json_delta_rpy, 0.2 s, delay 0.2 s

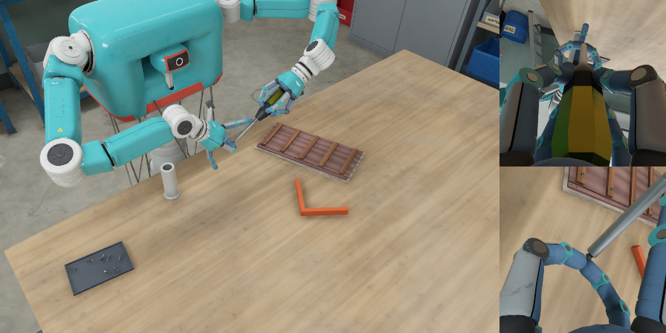R 396 10 100, 12 72 -68, 98 -17 0, 0, tips 0 -5 111, 89 0 115, 0 6 111, -86 0 116. L 416 125 187, -15 -80 -58, 54 43 -73, 26, tips 0 21 120, 21 0 121, 0 -18 120, -19 0 120. Base. Camera 1157 -585 903, -55 48 -68, 66 75 0

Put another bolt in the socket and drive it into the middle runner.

{"right": {"position": {"x": 0.4, "y": 0.0, "z": 0.0}}, "left": {"position": {"x": -0.2, "y": -1.2, "z": -1.5}, "rotation": {"roll": -0.4, "pitch": -3.3, "yaw": -2.3}, "grip": 0.09}}
